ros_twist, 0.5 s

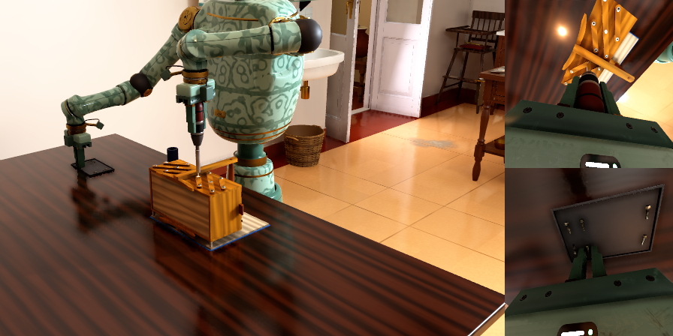R 504 -366 15, 0 0 -100, 0 100 0, 11. L 502 312 307, 0 0 -100, -97 -26 0, 35. Base. Camera 1432 1478 757, -65 -67 -36, -72 70 1

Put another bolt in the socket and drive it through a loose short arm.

right_twist: {linear: {x: -0.001, y: 0.000, z: 0.000}, angular: {x: 0.00, y: 0.00, z: 0.00}}
right_gripper: {position: 0.002}
left_twist: {linear: {x: 0.000, y: 0.001, z: -0.003}, angular: {x: 0.00, y: 0.00, z: 0.00}}
left_gripper: {position: 0.025}
cmd_vel: {linear: {x: 0.000, y: 0.000}, angular: {z: 0.000}}
